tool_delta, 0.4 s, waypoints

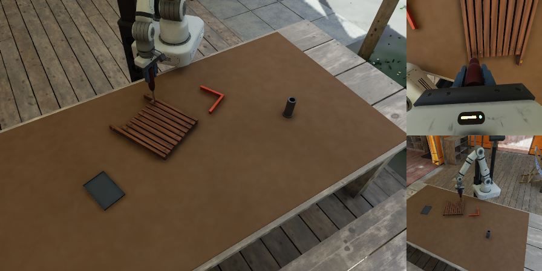R -221 901 1037, 0 100 0, -55 0 -84, 34. Base. Camera 1849, 0 78 62, 100 -1 0

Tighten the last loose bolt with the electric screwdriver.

R500499506500500500466 B500500500
